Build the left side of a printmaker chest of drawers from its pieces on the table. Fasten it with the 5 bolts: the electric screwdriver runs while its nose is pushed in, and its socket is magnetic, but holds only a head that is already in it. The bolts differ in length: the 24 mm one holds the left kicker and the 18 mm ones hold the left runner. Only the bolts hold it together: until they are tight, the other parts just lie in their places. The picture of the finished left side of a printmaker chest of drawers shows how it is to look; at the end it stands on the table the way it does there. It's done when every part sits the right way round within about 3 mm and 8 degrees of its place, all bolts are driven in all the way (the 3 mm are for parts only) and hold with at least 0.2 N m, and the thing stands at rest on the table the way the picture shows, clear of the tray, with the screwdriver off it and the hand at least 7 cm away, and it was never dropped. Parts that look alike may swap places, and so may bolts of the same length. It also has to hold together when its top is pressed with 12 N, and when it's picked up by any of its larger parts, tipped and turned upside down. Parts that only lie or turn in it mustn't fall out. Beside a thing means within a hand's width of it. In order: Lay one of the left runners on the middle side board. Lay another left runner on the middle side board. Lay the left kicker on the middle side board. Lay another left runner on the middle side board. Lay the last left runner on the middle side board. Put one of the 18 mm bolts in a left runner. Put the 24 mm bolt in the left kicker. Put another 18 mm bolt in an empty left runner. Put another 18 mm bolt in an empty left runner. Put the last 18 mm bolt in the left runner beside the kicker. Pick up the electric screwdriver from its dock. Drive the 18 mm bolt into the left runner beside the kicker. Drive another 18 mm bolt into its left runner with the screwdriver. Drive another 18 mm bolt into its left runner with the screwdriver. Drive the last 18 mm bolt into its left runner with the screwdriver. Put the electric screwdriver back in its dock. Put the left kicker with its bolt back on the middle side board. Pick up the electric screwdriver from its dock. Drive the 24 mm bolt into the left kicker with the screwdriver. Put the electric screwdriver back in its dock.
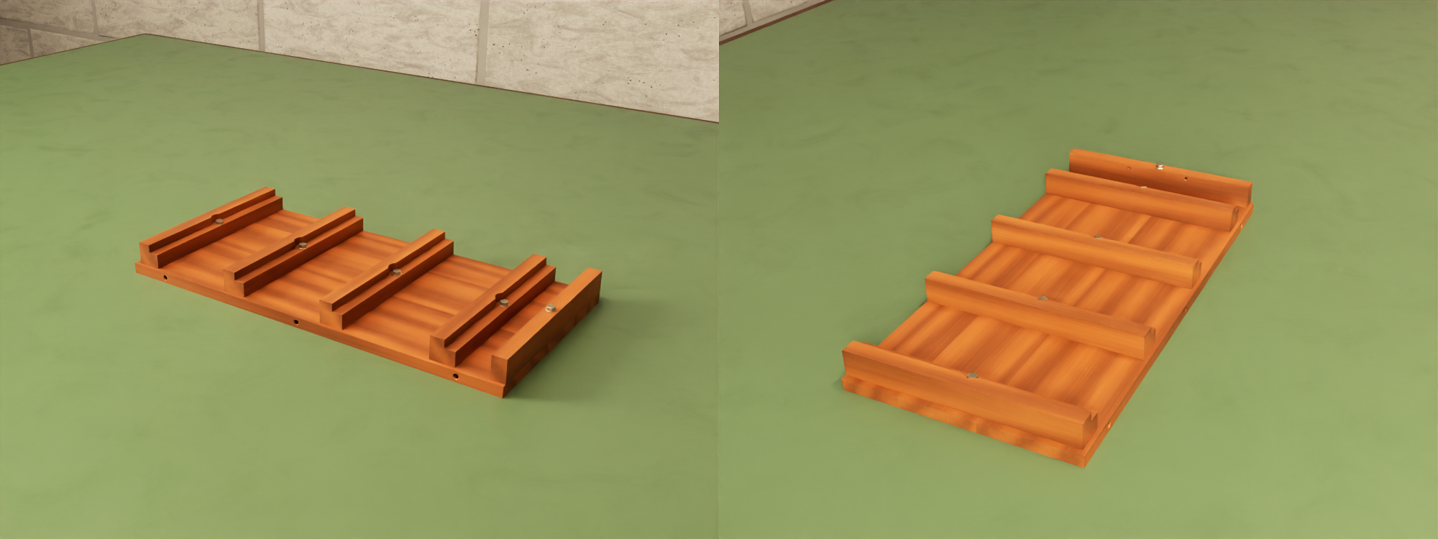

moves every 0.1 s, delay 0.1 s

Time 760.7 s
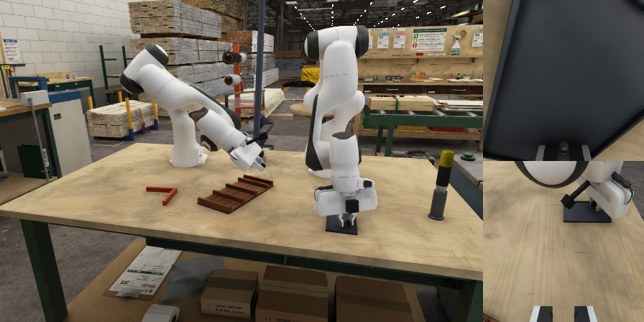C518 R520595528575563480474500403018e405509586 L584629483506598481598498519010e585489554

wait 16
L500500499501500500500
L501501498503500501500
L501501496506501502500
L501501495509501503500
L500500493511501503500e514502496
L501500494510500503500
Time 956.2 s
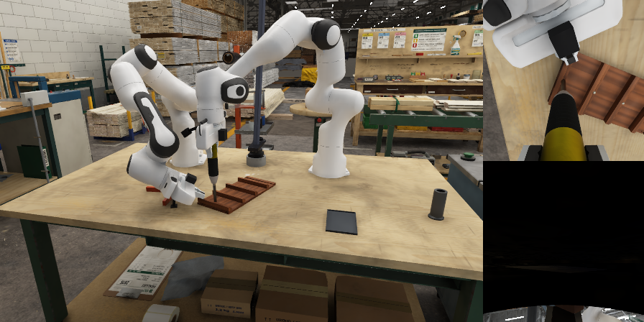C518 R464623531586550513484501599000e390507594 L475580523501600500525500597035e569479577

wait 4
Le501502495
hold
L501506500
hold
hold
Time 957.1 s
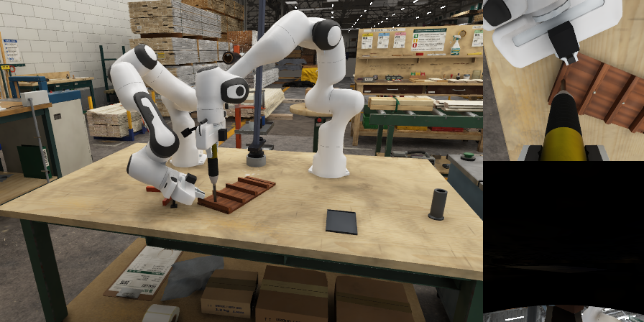C518 R464623531586550513484501599000e390507594 L475580523501600500525500597035e569480576

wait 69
L500504501
L500502501
hold
hold
hold
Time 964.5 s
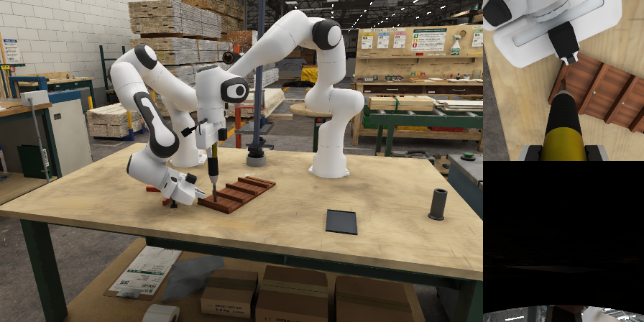C518 R464623531586550513484501599000e390507594 L475580523501600500525500597035e569479576

L500503501
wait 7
L500501500
L500498500
L500493500
L500487500
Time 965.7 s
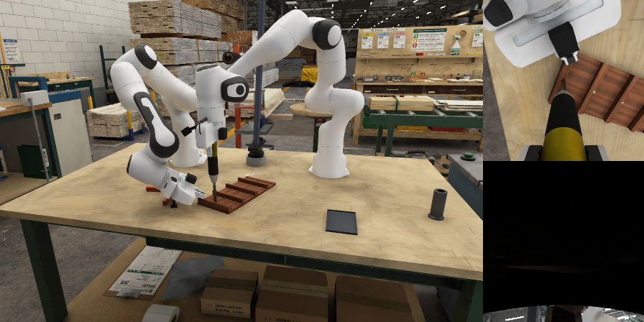C518 R464623531586550513484501599000e390507594 L475579523500600500525500597035e570479577

L502478499
L507475498
L519480497
L532487497
R500503501 L543492494
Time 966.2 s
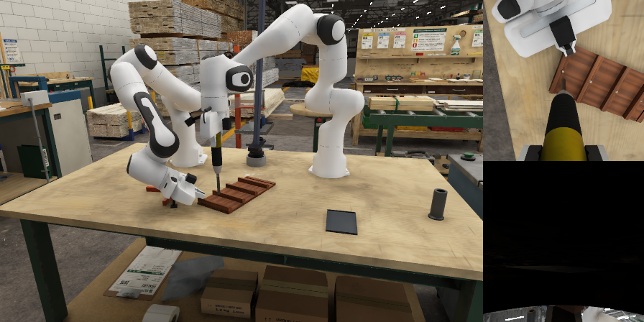C518 R464623531586550513484501599000e390507594 L480570523500600500525500597035e574476581

R500500501 L549493492
R500494501 L554494491
R501486501 L556494493
R504481502497498502500 L555494493
R508482506493495504500 L552492494
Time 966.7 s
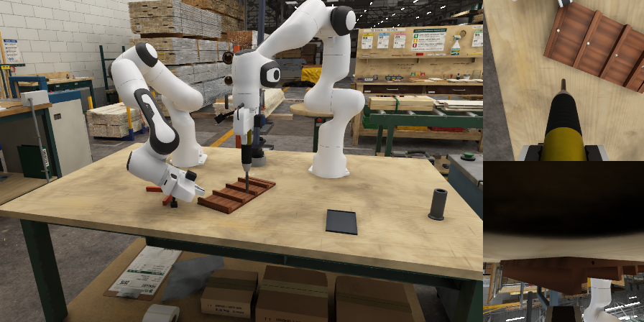C518 R465618531585551513484502599000e392502596 L510567518500600500526500597035e587468596

R516486511487489507500 L552492494
R523491515482485510500 L551492494
R530495519480480512500 L553493493
R532499521479478513500 L554492492
R532500521480476513500 L554491491
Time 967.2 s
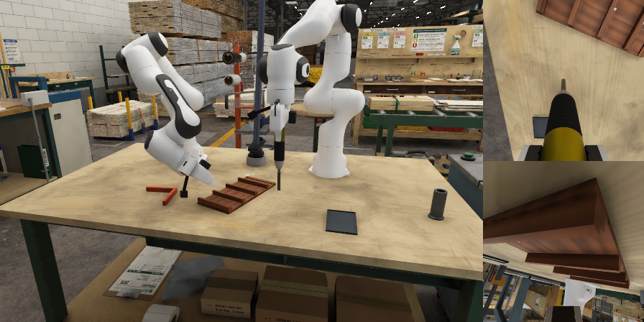C518 R477614539569570517454525585000e404492599 L538564515500600500526500597035e596466608

R532500521482475513500 L552491491
R531500521483473513500 L552492491
R530500523485472513500 L553493491
R529500522487471513500 L553495490
R530499522488470513500 L553497489
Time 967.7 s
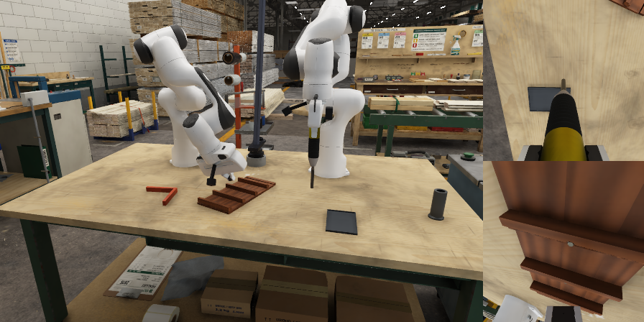C518 R493614550541589522414529542000e424485602 L566561509500600500526500597035e601466616

R531499521491470512500 L554496489
R532498521493469511500 L554493489
R531500521495469511500 L554491491
R531501522497468511500 L553491494
R529503522500468511500 L552491498
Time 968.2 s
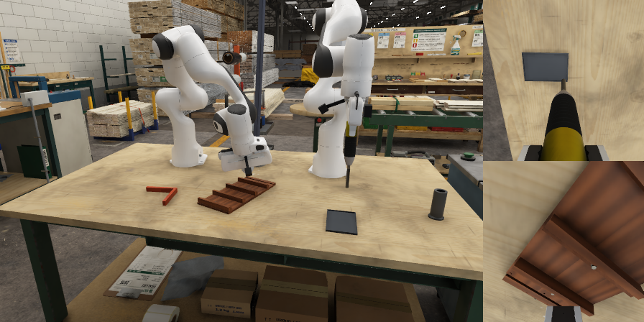C518 R510613562507597525402511483000e440484604 L594558505500600500526500597035e604466617

R527504522502468511500 L552492501
R528504522504469511500 L552493501
R531503522506469510500e526521488 L552494499
R530504521507471509500 L553495497
R526504518508475508500 L554494496
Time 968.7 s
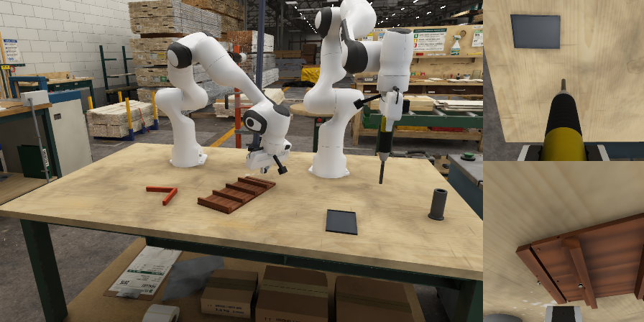C518 R524615572476593527423499436000e451491601 L619555504500600500526500597035e606467618

R519503513507482506500 L554493494
R512502508504489504500 L553492492
R506501504502495502500 L554492492
L554493495
L550497496
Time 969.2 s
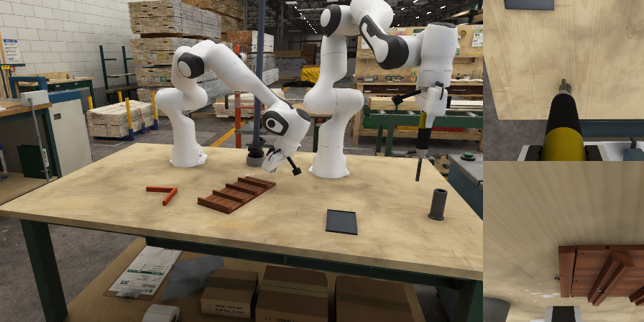C518 R532616577462588528441500419000e461500598 L651552501500600501526499597035e609466608

L544501496
L530506495
L516509496
L505509497
L500505499
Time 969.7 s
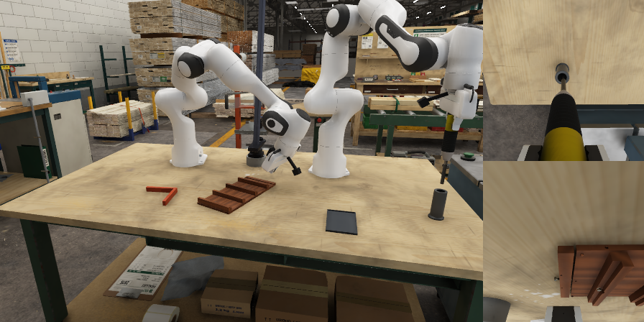C518 R532616577462588528441500419000e461499598 L665555499500600501525499597035e611467600

L499502499
L499500500
hold
hold
hold
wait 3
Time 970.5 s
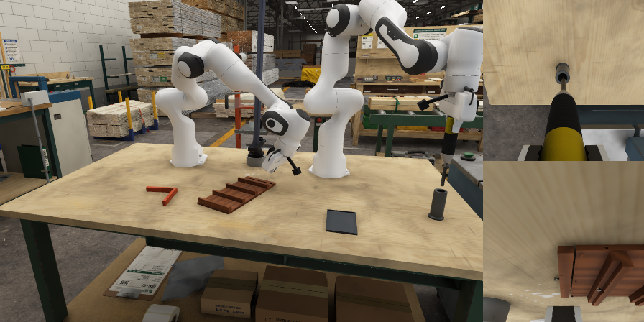C518 R532616577462588528441500419000e461499598 L664556499500600500525500597035e611467599

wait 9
L500499500
L500502499
L499506499
L499512500500500501500
L499518500
L500524501
L500527500
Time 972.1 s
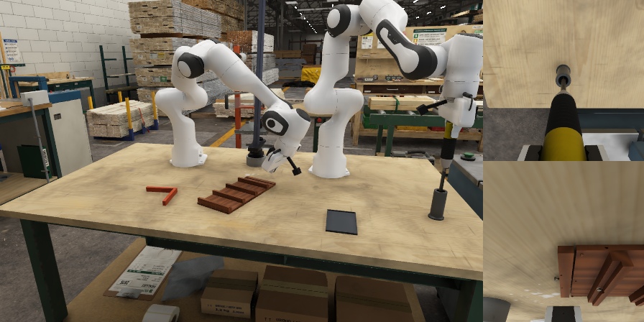C518 R532616577462588528441500419000e461499598 L664563498499600500525500597035e611468596

L500527500
L499526500
L500524500
L500521500
L501514500
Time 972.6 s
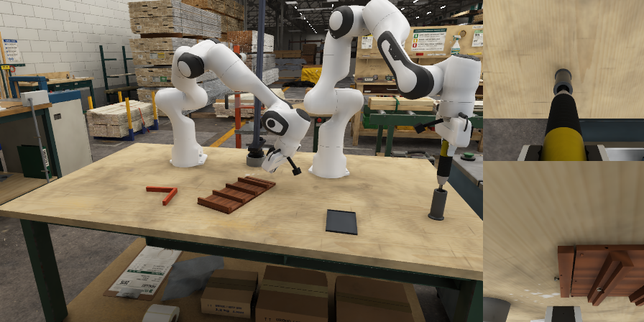C518 R532616577462588528441500419000e461499598 L664577498499600500525500597035e611469588

L500509501
L500506501
L500506501
L500505500
L499504500
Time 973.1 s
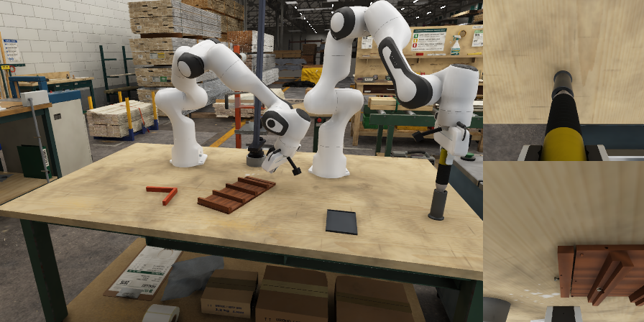C518 R532616577462588528441500419000e461499598 L664582499500600500525500597035e611470586

L499503500
L499502500
hold
L499502501
hold
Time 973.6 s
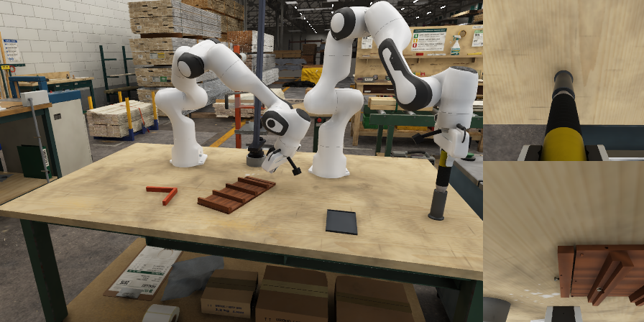C518 R532616577462588528441500419000e461499598 L664583498500600500525500597035e611470585

L499504500501500501525
hold
hold
hold
hold
hold
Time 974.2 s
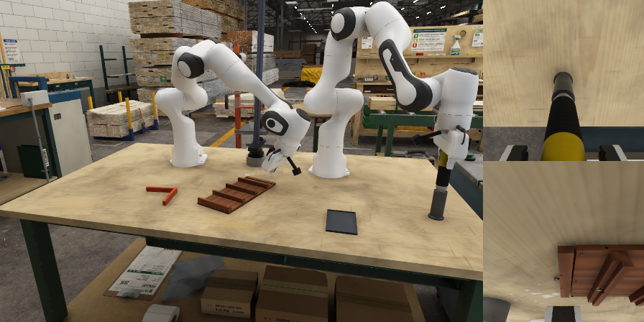C518 R532616577462588528441500419000e461499598 L664584498499600500525500597060e611470584

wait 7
L500498500
L500495500
L500490500
L500482499
L500474498
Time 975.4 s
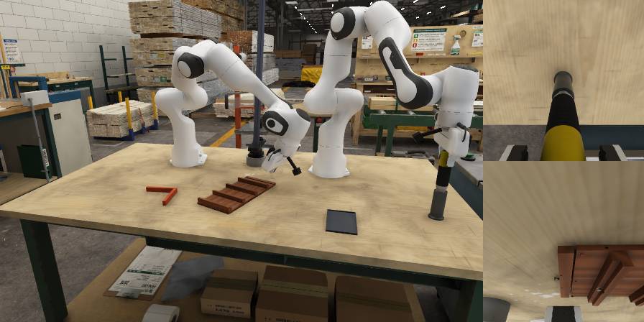C518 R532616577462588528441500419000e461499598 L664580498499600501525500597060e611470587

L502468499
L503467501
L502469500
L500475500
L499483499
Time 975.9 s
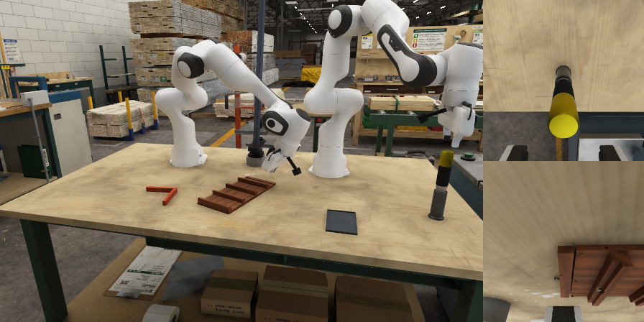C518 R532616577462588528441500419000e461499598 L665564498499600500525500597060e611468595

L499491499
hold
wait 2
L501500500
hold
hold
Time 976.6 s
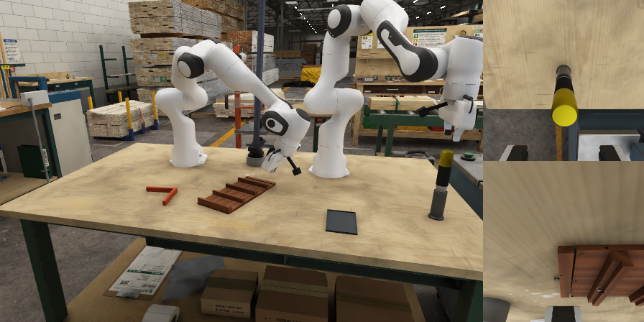C518 R532616577462588528441500419000e461499598 L664561498499600500525500597060e611467596

hold
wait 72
R500502500
R500505499
R500510499
R499514500
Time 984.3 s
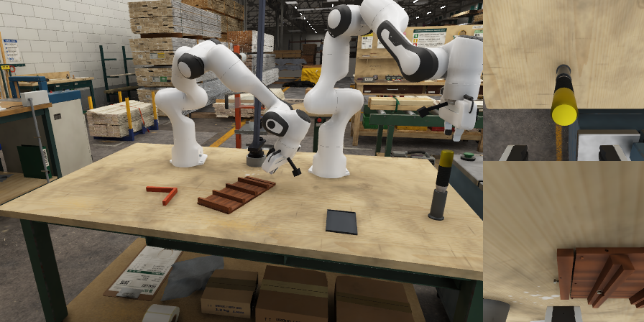C518 R532618577462588528441500419000e461500597 L665561498499600500525500597060e611467596

R499516501
R499516501
R500514501500499500500
R500510501
R501506500
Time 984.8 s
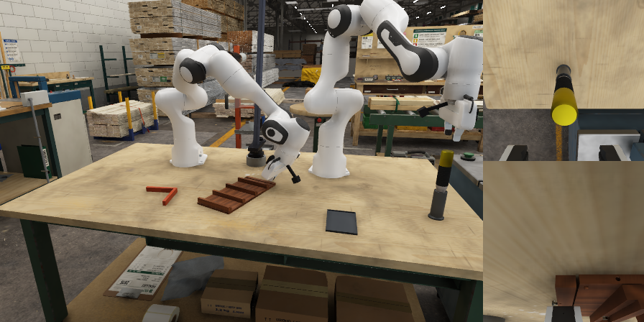C518 R531626577462588528441500419000e463504595 L665561498499600500525500597060e611467596

R500504499
hold
R500501500
R501501500
hold
R501501500
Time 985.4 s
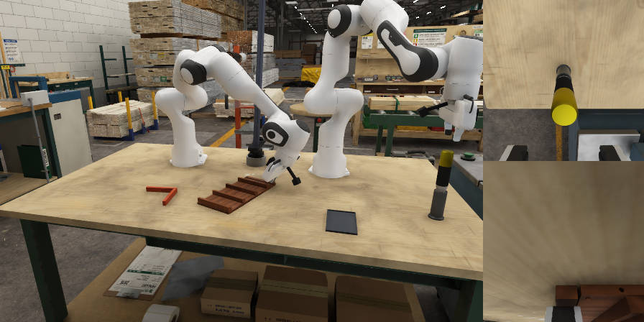C518 R532627577462588527442500419000e464506595 L665561498499600500525500597060e611467596

R500501501
R501501502500498500500
R501502504500496500500
R503502505500495500500
R503502506500495500500
R503502507500495500500
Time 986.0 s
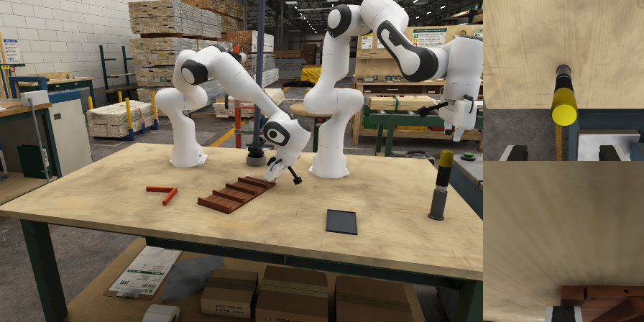C518 R533627578460588525447500415000e465506595 L665561498499600500525500597060e611467596

R503502507500494500500
R503501508500494500500
R504501508501494500500
R503502507501494500500
R502501505500495500500
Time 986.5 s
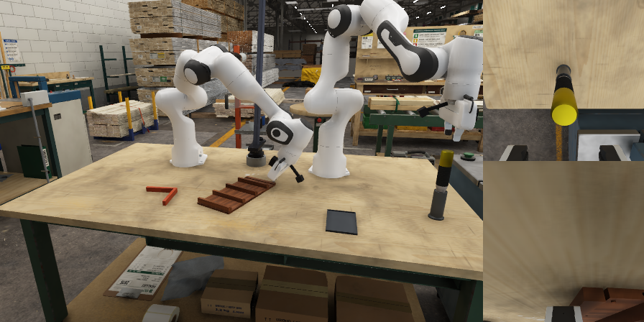C518 R534628582458588521455500411000e466506596 L665561498499600500525500597060e611467596

R502500504500496499500
R502500504500497500500
R501500503500498500500
hold
R500500500
